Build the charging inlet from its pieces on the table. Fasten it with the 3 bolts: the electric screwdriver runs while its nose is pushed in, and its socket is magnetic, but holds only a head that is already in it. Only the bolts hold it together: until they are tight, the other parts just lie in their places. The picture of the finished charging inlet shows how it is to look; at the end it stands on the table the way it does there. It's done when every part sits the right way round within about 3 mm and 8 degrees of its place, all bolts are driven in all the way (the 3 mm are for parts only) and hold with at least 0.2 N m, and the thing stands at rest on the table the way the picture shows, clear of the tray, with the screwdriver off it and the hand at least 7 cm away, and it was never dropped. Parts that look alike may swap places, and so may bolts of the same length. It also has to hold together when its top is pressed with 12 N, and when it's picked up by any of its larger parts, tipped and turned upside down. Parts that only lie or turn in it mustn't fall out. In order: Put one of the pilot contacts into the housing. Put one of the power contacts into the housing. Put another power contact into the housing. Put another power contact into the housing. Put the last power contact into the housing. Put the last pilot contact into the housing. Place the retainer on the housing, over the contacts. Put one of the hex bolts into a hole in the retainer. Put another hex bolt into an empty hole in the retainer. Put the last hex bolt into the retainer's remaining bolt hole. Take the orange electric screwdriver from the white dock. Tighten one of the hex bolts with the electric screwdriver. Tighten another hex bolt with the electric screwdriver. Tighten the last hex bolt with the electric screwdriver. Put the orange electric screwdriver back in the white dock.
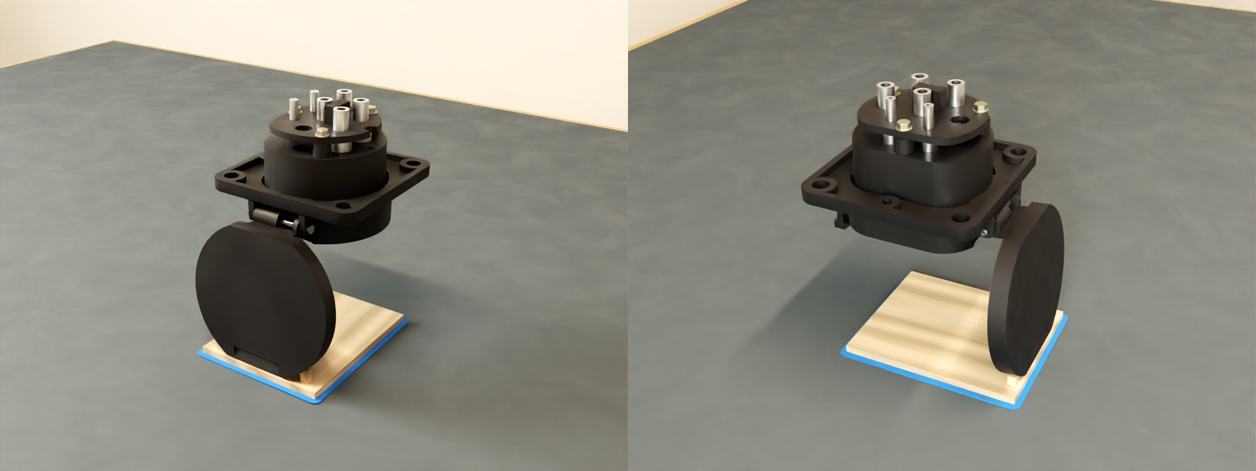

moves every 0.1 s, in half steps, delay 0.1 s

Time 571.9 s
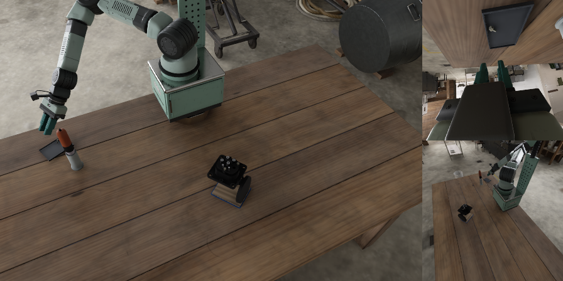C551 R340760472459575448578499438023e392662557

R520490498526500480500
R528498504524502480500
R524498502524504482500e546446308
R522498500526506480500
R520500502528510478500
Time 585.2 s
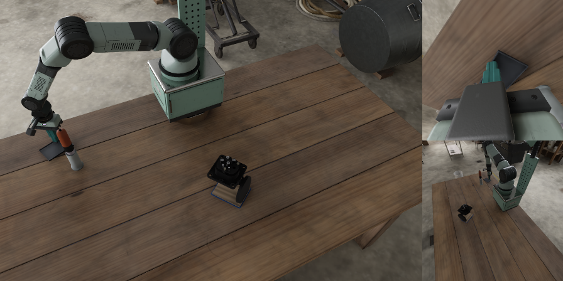C551 R346776477500600500600500492000e399655478

hold
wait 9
R504500498
R508502496
R512502494
R514502494
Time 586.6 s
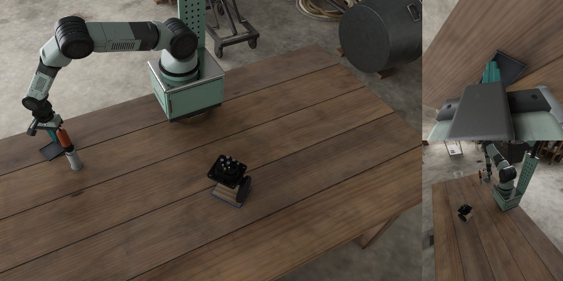C551 R347776476500600501600500492000e399655478

R512502494
R512502496
hold
hold
R500502500
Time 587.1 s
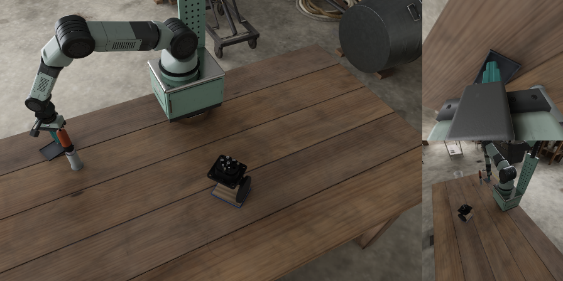C551 R350776475500600500600500492000e400653477

hold
Re502504492
hold
hold
hold
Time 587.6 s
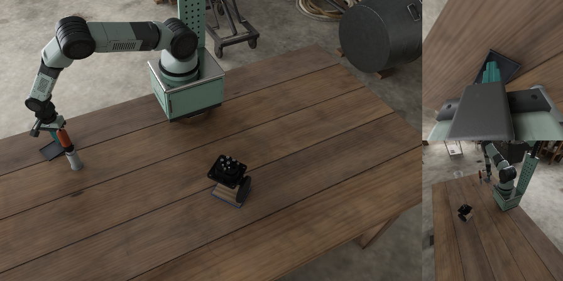C551 R350776475500600500600500492000e401654476

hold
R500500500
R500492500
R500480504500500500514
R500466512500500500510
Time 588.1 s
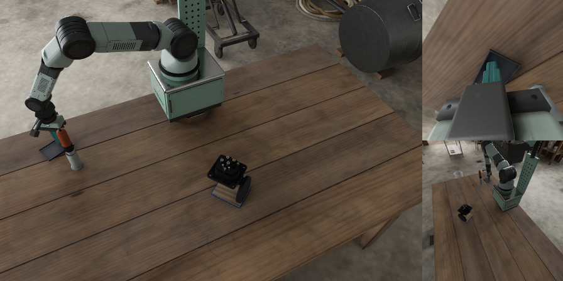C551 R350775475500600500600500492000e401653476

R502460516500500500513
R502466516
R502478510
R500488506
hold
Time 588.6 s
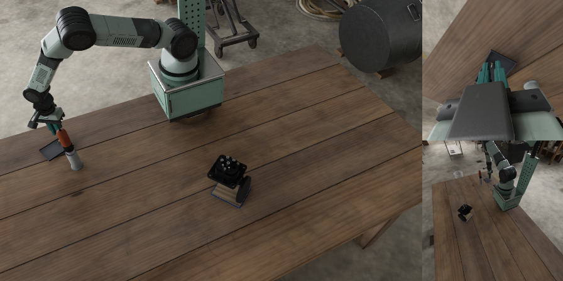C551 R350767478500600500600500492013e403646478

hold
hold
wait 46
R500500500498500500500
R500500500494502500500
R500498500490504500504
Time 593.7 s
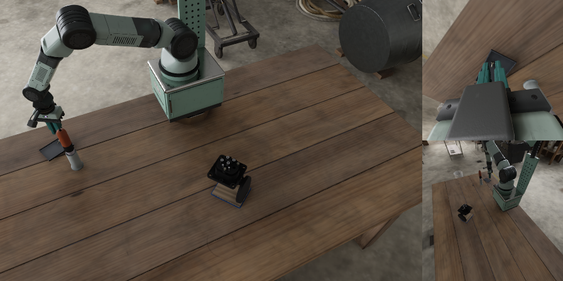C551 R350767479500600499600500491013e403646478

R500500498484506502500
R502502498478508502500
R500504498470510504500
R500502498466510504500
R500500500464512506500
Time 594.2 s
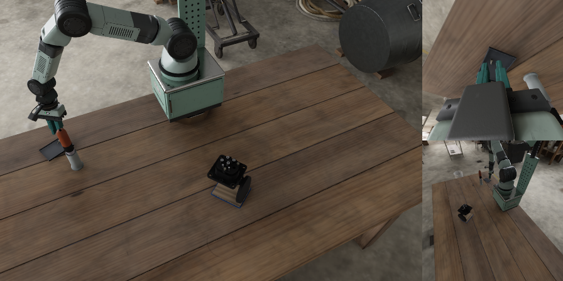C551 R350767478497598481599500485017e399643490

R500500498464512508505
R502500498466512508500
R502500498466512508503
R500500498464512508500
R500498500464512508500
